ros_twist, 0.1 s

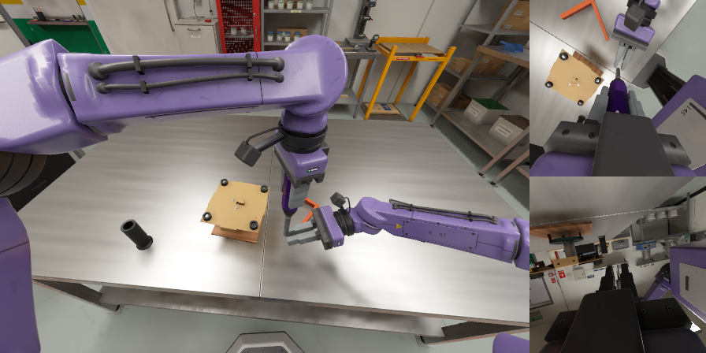R 374 -83 114, -9 96 -27, -100 -10 -1, 14. L 373 -69 291, 0 0 -100, -97 -25 0, 34. Base. Head -3 45. Camera 132 -4 583, 71 -3 -71, -5 -100 0

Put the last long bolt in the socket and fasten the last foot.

right_twist: {linear: {x: 0.016, y: -0.130, z: 0.000}, angular: {x: -0.17, y: -0.03, z: 0.00}}
right_gripper: {position: 0.014}
left_twist: {linear: {x: 0.040, y: 0.104, z: 0.049}, angular: {x: -0.04, y: 0.01, z: 0.00}}
left_gripper: {position: 0.024}
cmd_vel: {linear: {x: 0.000, y: 0.000}, angular: {z: 0.00}}
head: {pan: 0.00, tilt: 0.00}
